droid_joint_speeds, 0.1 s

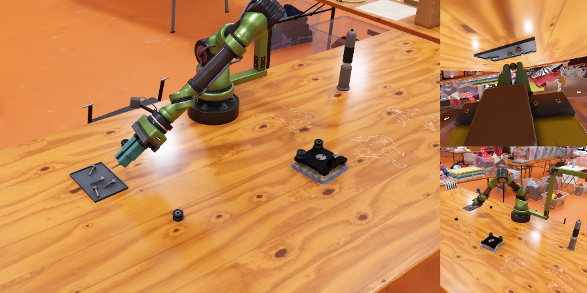R joints -3 50 -62 133 17 -13 -128, 161 -403 62, -13 -78 -61, 99 -16 0, 14. Camera 1199 -852 815, -68 50 -54, 59 81 1

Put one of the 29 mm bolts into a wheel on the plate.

[-0.64, -0.36, -0.30, -0.26, -0.34, 1.30, -0.25, 1.00]
